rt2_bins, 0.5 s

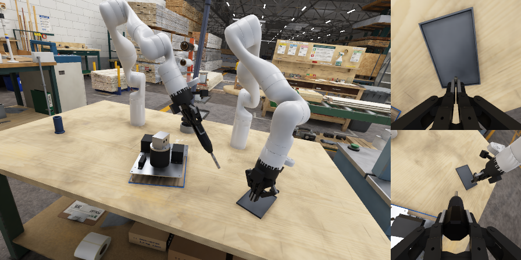R 474 178 235, 0 56 -83, 76 54 36, 34. L 531 422 54, 0 -12 -99, 61 78 -9, 2. Camera 1110 328 501, -89 -22 -39, -28 95 10

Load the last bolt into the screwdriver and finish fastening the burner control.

0 128 128 128 128 128 128 183 124 121 128 117 114 56 255
